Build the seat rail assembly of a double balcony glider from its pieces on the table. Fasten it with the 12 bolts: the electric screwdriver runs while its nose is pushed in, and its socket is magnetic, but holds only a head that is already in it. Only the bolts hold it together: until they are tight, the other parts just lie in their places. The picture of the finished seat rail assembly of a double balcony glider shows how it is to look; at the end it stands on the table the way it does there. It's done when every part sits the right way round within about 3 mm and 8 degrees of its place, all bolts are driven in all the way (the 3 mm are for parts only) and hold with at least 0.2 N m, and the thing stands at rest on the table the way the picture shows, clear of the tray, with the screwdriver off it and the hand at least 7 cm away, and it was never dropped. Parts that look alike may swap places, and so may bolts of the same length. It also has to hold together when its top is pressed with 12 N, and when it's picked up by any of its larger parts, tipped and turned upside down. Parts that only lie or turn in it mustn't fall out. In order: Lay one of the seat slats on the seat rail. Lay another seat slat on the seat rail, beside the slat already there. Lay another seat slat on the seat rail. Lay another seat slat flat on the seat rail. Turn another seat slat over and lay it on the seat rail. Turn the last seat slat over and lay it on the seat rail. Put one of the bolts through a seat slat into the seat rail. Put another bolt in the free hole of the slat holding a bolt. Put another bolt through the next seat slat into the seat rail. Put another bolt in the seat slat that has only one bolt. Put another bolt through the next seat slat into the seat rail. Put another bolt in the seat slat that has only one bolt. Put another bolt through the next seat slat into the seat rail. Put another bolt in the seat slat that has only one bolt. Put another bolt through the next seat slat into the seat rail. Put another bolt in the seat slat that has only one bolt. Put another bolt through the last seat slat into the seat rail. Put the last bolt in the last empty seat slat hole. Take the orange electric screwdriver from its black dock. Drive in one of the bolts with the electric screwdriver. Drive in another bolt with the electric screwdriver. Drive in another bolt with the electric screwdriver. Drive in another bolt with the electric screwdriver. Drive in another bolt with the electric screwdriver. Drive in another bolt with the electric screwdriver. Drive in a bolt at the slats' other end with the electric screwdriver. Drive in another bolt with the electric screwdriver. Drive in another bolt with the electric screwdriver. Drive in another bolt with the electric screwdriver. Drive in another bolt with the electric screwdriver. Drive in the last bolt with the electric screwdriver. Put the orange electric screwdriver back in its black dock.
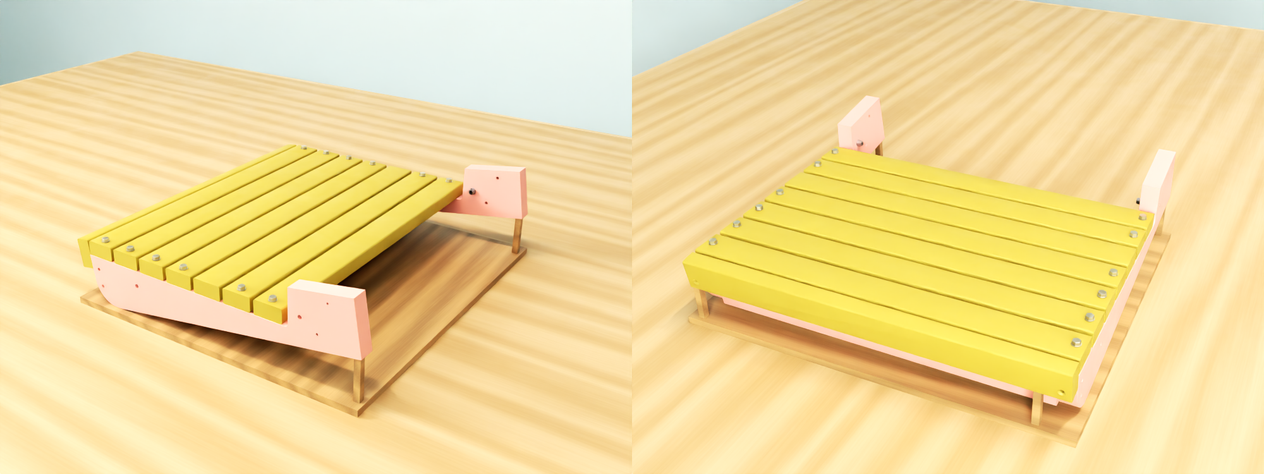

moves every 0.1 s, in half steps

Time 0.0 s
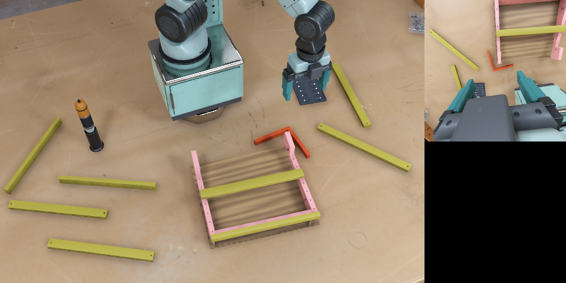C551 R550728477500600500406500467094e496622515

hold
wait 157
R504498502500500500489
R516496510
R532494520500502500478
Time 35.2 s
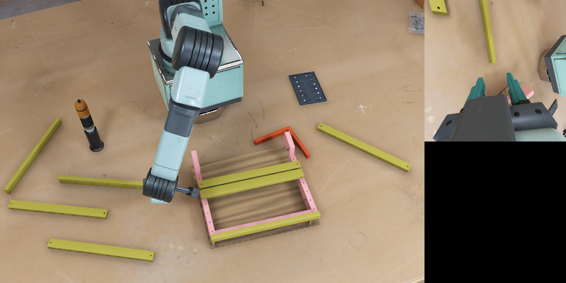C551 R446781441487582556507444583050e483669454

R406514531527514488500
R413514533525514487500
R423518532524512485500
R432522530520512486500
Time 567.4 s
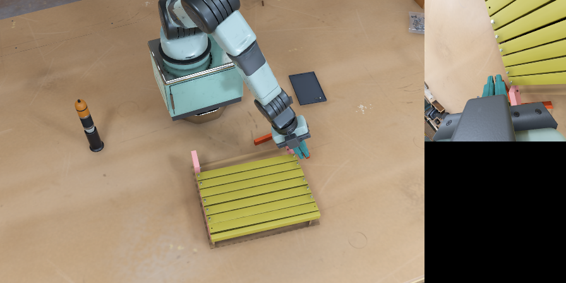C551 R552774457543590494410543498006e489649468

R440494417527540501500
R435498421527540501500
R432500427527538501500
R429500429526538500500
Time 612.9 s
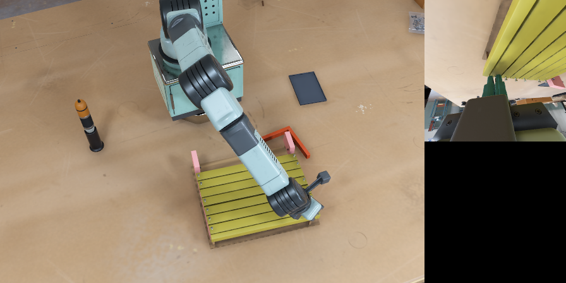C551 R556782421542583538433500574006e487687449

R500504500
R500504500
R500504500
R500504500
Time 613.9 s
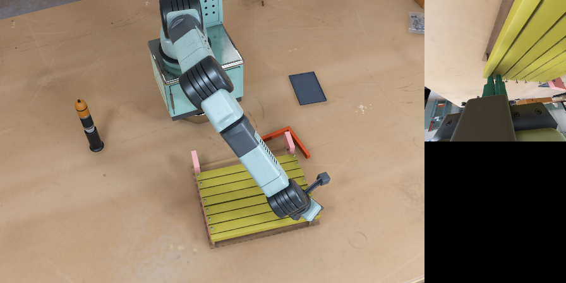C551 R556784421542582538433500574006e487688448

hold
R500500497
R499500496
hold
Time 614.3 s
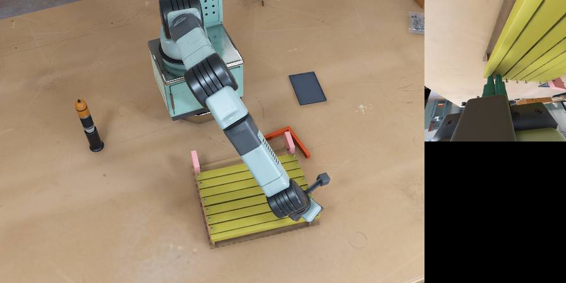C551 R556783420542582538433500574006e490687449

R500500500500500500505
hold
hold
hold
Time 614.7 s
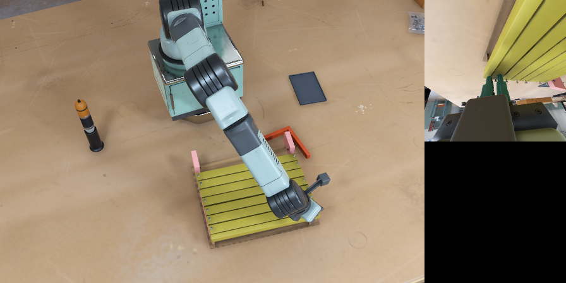C551 R556784420542582538433500574011e490687449

hold
hold
hold
hold
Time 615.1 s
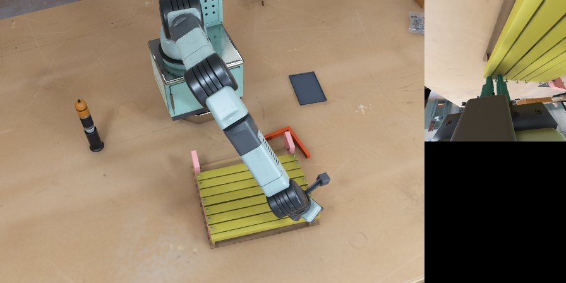C551 R556784420542583538433500574011e490687449

hold
Re515494506
hold
hold
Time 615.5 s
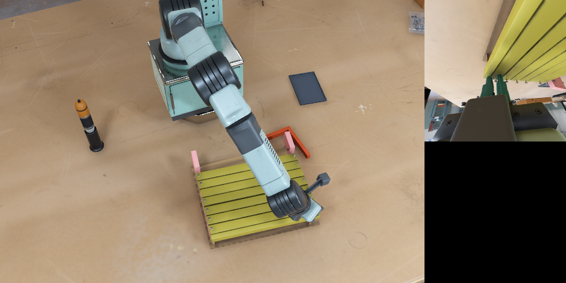C551 R556784420542582538433500574011e492686450

hold
hold
hold
hold
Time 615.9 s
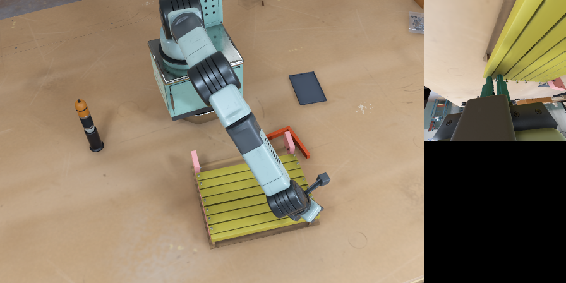C551 R556784420542582538433500574011e491686450

hold
hold
hold
hold
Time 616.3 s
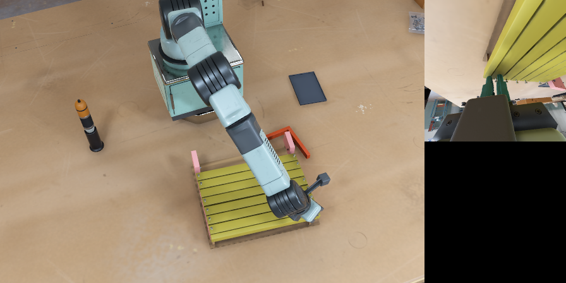C551 R556784420542582538433500574011e491686450

hold
hold
hold
hold
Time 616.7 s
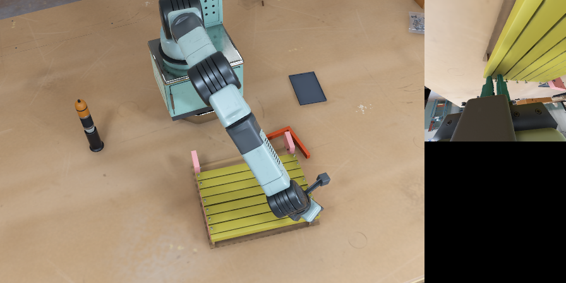C551 R556784420542583538433500574011e491686450

hold
hold
hold
hold
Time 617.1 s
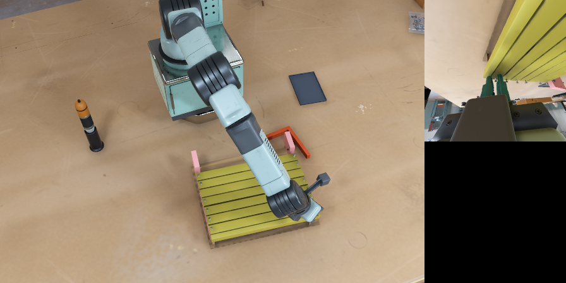C551 R556784420542583538433500574011e491686450

hold
hold
hold
hold
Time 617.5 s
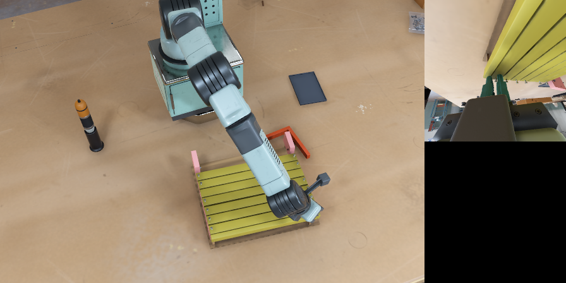C551 R556784420542583538433500574011e491686450

hold
hold
hold
hold
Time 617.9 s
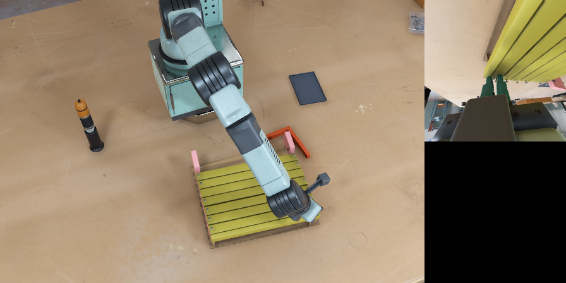C551 R556784420542583538433500574011e491686450

hold
hold
hold
hold
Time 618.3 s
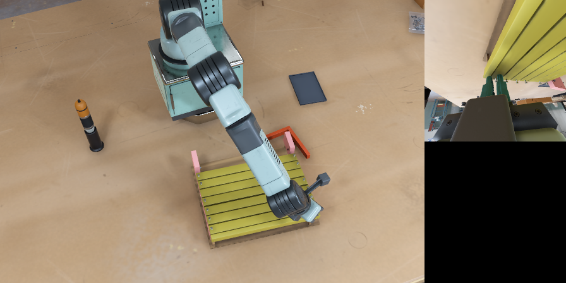C551 R556784420542583538433500574011e491686450

hold
hold
hold
hold
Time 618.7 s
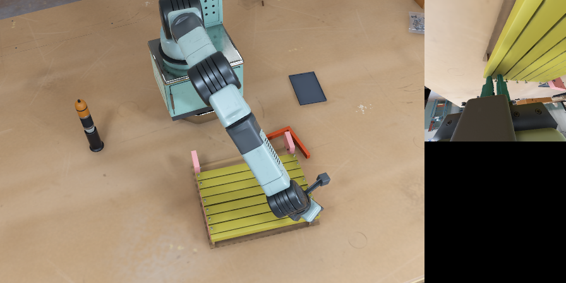C551 R556784420542583538433500574011e491686450

hold
hold
hold
hold
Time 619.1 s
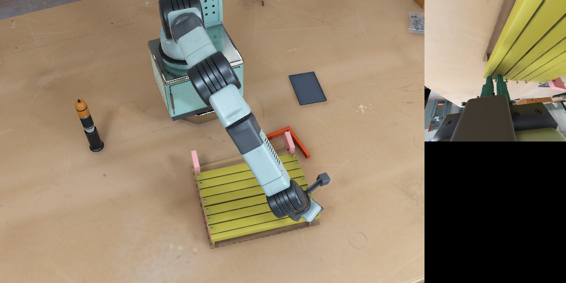C551 R556784420542583538433500574011e491686450

hold
hold
hold
hold
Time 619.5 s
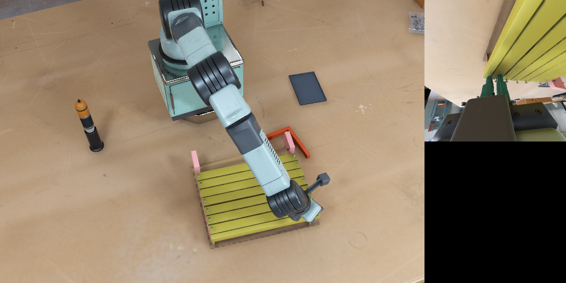C551 R556784420542583538433500574011e491686450

hold
hold
hold
hold
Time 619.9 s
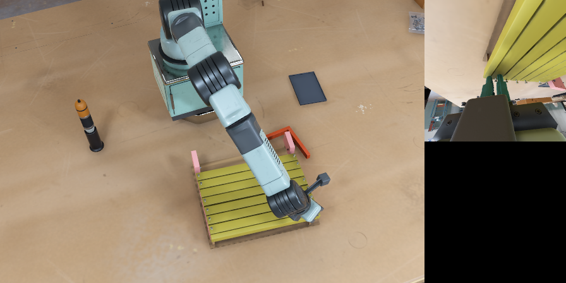C551 R556784420542583538433500574011e491686450

hold
hold
hold
hold
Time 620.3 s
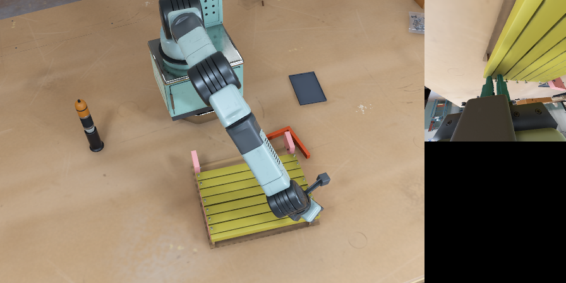C551 R556784420542583538433500574011e491686450

hold
hold
hold
hold
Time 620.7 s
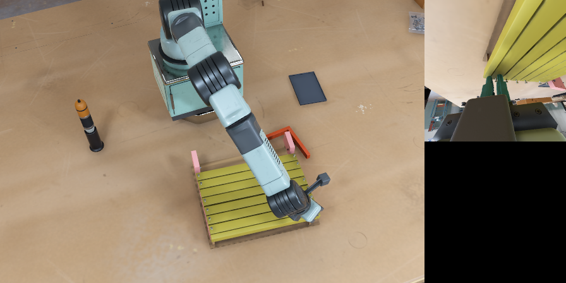C551 R556784420542583538433500574011e491686450

hold
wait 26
R496488495
R491472492500500500506
R479454487498502501500
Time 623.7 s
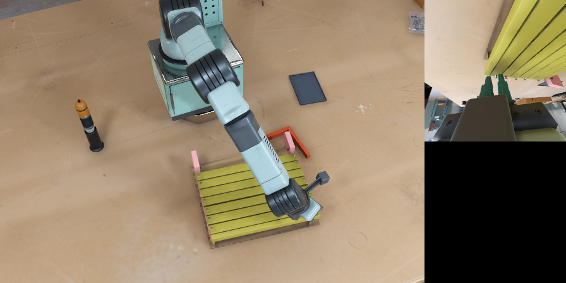C551 R555780419542583538433500574017e491684450

R466440484497504503507
R445438480494510505500
R428448479492512506504
R414458480492514509500
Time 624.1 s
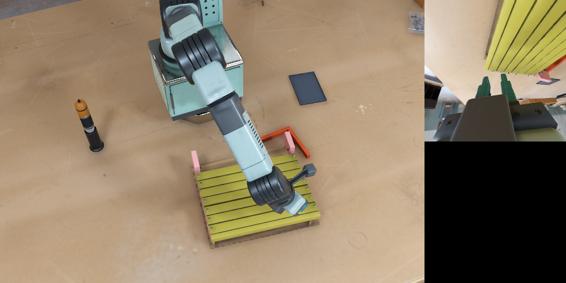C551 R542768415541586530438502579026e484672453

R408462480490516510504
R404468484490518510500
R399474487490518510504
R397478491492518512500
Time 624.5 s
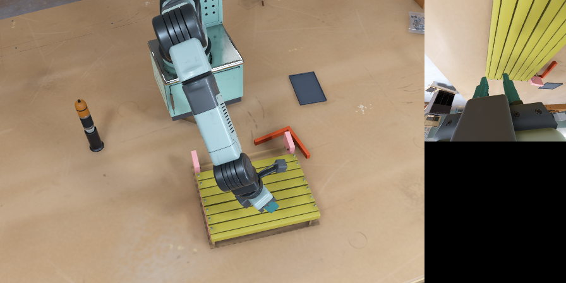C551 R521761412538591519449504586034e474658458

R396480493490518513503
R395480496490518513500e460456530
R395480498493518514503
R393482502493518516500
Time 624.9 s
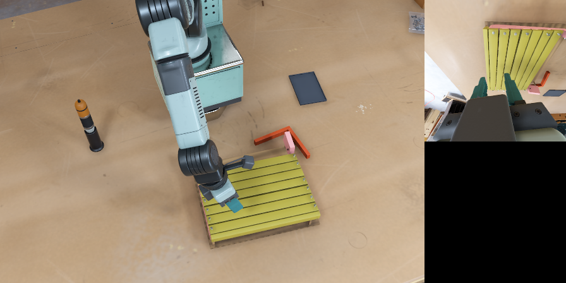C551 R498757411531595508461505592040e466649465

R397482507493518516503
R395486514493520516500
R393490521494520515504
R394496528496520517500
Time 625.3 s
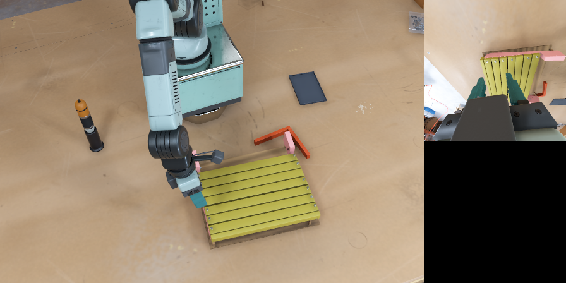C551 R475754414520598499474506596047e461641472

R395496532496520517503
R400494536497520518500
R402492539497520518503
R407492541498520520500
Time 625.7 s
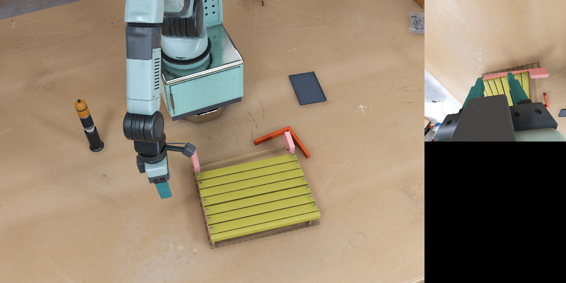C551 R454753422507600494488507599053e459635479

R405494545498522520503
R405492552501522520500
R409490559501522520506
R411490568501524520500
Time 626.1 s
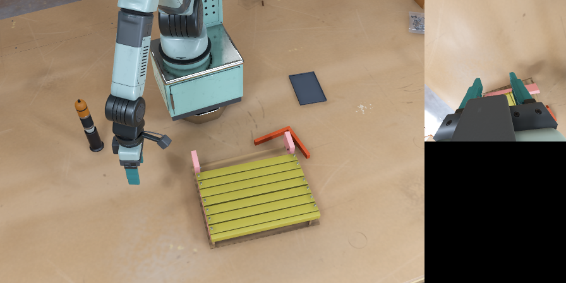C551 R434751433492599494504506600062e459631484

R415494576504524520500e502484524
R418494580505524522500
R424494581507524521500
R431494583507524521500
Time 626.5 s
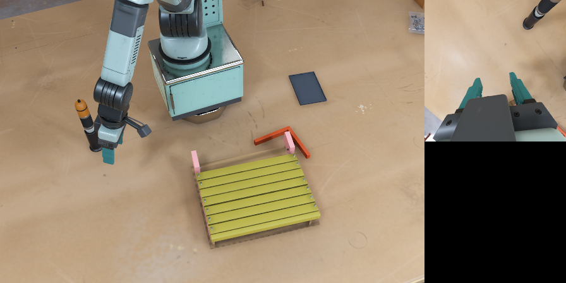C551 R417750450477597500521505598062e460628489

R435496587509524521500
R440498591509524521500
R447500593511526520500
R456502591511526520500
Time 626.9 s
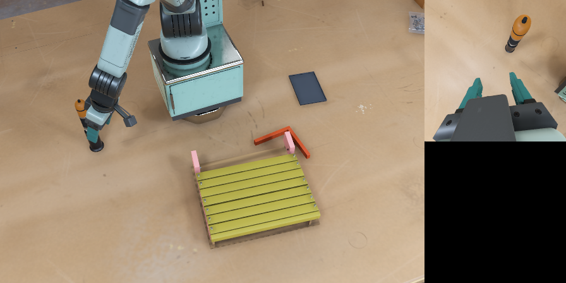C551 R405750469465593512538503593062e464628488

R465502586512524518500
R474502576511520514500
R480504561509516511500
R487506544506512508500
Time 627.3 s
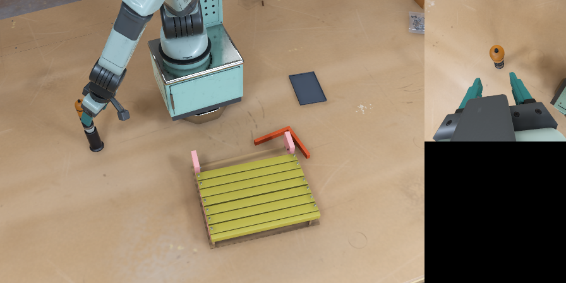C551 R399750484458588523550501587062e469631483

R493504529505508506500
R497502515
hold
hold
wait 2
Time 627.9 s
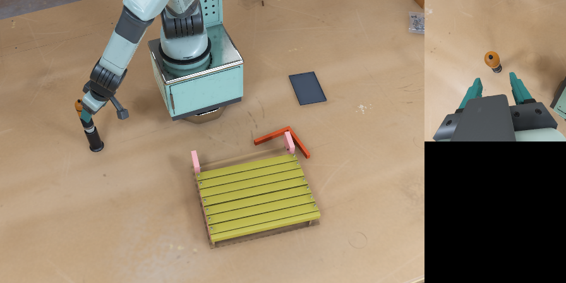C551 R399751487457587526552500585062e470633481

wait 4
R497504503
R488510507
R476518515
R465524521
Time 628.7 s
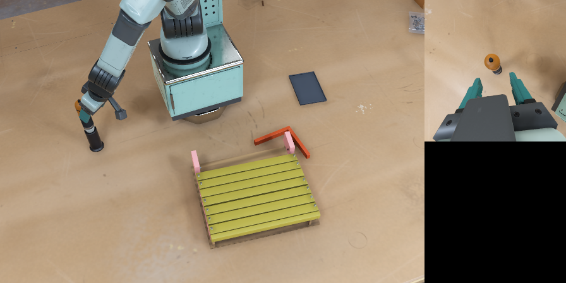C551 R396753488457587526552500585062e467635479

R461530525
R464534522
R468534521
R474532516
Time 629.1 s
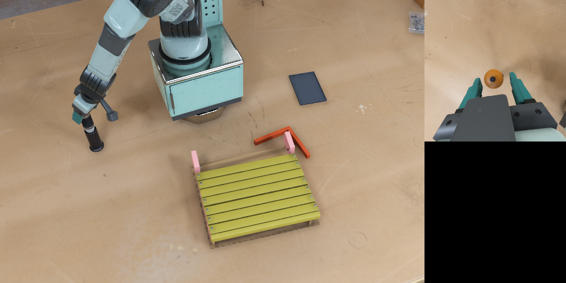C551 R389760493457587526552500585062e458640473

R482526512
R486518509
R491510505
hold
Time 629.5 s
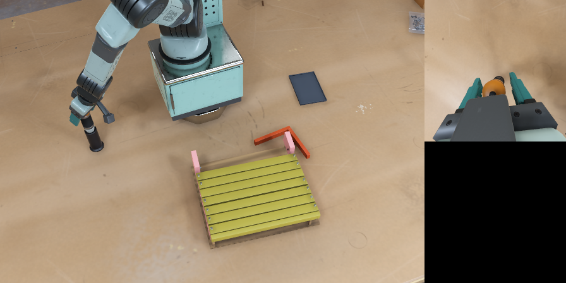C551 R385764495457587526552500585062e453644470

R500500500500500500460
R500500500500500500460
R500500500500500500460
R500500500500500500460
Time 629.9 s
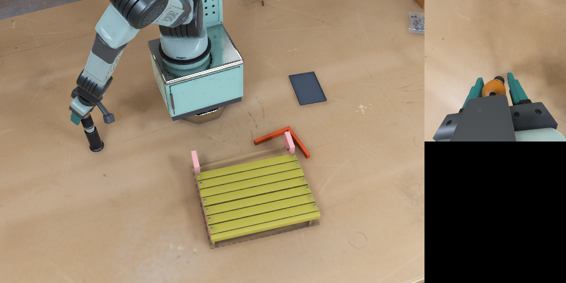C551 R385764495457587526552500585045e453644470

R500500500500500500460
R500500500500500500490
R500500500500500500490
R500500500500500500490
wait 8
Re505504496
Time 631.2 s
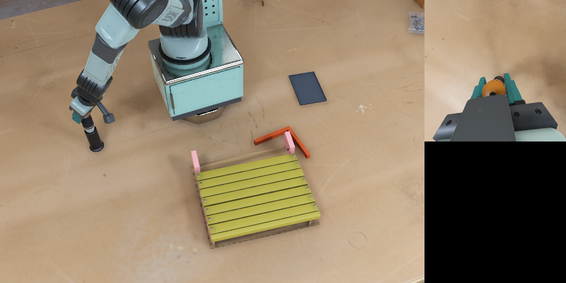C551 R385764495457587526552500585039e453644470

hold
hold
hold
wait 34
R500496500
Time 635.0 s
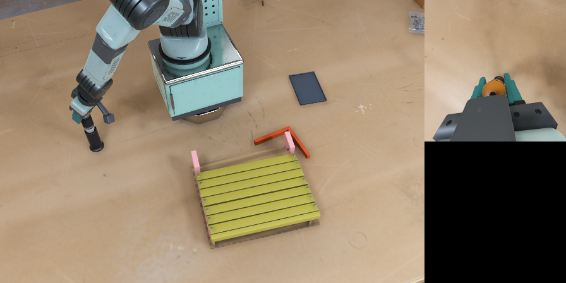C551 R385764495457587526552500585039e453645470

R500484500
R500466500
R502444499
R500432497
